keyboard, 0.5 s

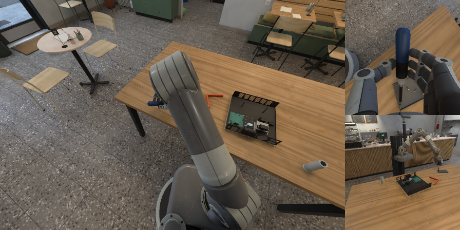R -87 696 569, -55 83 4, -26 -22 94, 26, tips 0 -26 176, 30 22 177, 0 23 178, -30 23 178. Base. Head 12 56. Camera 788, 0 83 56, 100 0 0

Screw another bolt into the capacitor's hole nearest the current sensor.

> a7 f23 s4 i1 q1 l4 x15
